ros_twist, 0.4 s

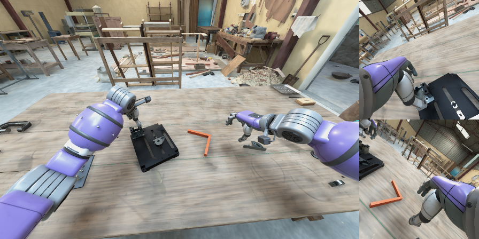R 520 -273 144, 26 5 -97, 93 25 26, 70, tips 15 4 125, 24 89 125, 6 89 126, -10 40 66. L 653 163 115, 3 -10 -99, -91 -41 1, 28, tips 16 -17 107, 16 -77 107, 7 -43 75, -10 -40 66. Base. Head -5 41. Camera 184 -6 515, 75 -7 -65, -9 -100 0

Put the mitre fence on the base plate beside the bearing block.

right_twist: {linear: {x: 0.000, y: 0.000, z: 0.000}, angular: {x: 0.00, y: 0.00, z: 0.00}}
right_gripper: {position: 0.070}
right_thumb: {thumb_x: 0.000, thumb_y: 0.000, thumb_z: 0.000}
right_index: {index_x: 0.000, index_y: 0.000, index_z: 0.000}
right_middle: {middle_x: 0.000, middle_y: 0.000, middle_z: 0.000}
right_ring: {ring_x: 0.000, ring_y: 0.000, ring_z: 0.000}
left_twist: {linear: {x: 0.000, y: 0.000, z: 0.000}, angular: {x: 0.00, y: 0.00, z: 0.00}}
left_gripper: {position: 0.028}
left_thumb: {thumb_x: 0.000, thumb_y: 0.000, thumb_z: 0.000}
left_index: {index_x: 0.000, index_y: 0.000, index_z: 0.000}
left_middle: {middle_x: 0.000, middle_y: 0.000, middle_z: 0.000}
left_ring: {ring_x: 0.000, ring_y: 0.000, ring_z: 0.000}
cmd_vel: {linear: {x: -0.001, y: -0.069}, angular: {z: -0.002}}
head: {pan: 0.00, tilt: 0.00}
